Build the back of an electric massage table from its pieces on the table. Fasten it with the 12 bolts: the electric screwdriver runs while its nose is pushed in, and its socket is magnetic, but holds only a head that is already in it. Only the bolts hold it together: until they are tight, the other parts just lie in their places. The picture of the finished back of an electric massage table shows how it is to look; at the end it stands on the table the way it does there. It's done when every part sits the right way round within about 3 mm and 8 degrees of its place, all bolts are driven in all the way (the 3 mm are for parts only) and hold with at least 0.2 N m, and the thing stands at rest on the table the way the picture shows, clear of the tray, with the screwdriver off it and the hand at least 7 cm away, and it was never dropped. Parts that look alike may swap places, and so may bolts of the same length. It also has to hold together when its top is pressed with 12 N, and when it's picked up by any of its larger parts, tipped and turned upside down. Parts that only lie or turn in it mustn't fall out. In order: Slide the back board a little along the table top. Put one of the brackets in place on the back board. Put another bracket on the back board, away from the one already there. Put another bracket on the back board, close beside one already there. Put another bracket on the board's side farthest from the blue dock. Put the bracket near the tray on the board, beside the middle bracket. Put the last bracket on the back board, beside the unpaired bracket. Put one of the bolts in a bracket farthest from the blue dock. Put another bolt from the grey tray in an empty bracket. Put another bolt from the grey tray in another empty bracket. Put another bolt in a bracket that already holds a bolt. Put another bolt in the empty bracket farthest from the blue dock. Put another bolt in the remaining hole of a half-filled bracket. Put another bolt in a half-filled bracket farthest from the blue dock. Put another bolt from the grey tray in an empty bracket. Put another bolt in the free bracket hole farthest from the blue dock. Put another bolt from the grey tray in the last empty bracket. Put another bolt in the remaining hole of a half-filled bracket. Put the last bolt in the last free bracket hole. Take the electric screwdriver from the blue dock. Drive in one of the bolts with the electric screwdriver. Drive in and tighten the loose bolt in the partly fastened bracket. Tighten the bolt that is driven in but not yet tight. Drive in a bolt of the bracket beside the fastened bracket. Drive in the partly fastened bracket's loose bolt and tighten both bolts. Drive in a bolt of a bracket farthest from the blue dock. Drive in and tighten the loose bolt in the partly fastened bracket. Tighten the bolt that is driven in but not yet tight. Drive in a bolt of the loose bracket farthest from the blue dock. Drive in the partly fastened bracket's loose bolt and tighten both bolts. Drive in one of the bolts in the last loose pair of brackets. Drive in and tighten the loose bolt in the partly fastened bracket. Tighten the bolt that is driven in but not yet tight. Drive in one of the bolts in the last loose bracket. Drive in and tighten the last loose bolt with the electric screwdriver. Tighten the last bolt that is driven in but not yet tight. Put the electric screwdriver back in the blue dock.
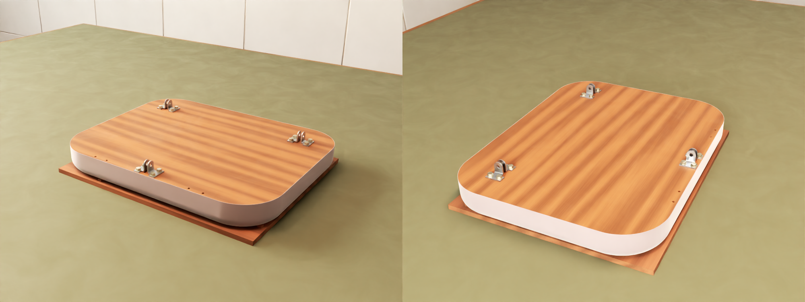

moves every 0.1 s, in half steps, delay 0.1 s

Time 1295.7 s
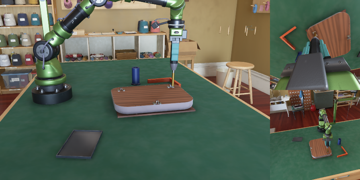C518 R542551512499600500491500400032e465486506

hold
hold
hold
hold
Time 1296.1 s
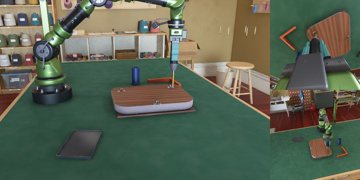C518 R542551512499600500491500400032e465486506

hold
hold
R503500500
hold
